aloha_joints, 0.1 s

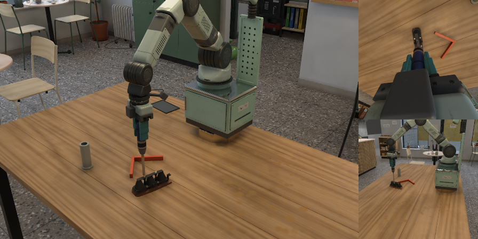R joints -10 39 0 91 -1 48 23, 527 68 234, 2 0 -100, -21 -98 0, 31. Camera 1294 986 883, -65 -62 -45, -69 73 -1
[-0.183, 0.686, 0.006, 1.594, -0.017, 0.838, 0.409, 0.33]

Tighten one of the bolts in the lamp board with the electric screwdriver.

[-0.184, 0.691, 0.007, 1.587, -0.015, 0.840, 0.409, 0.00]
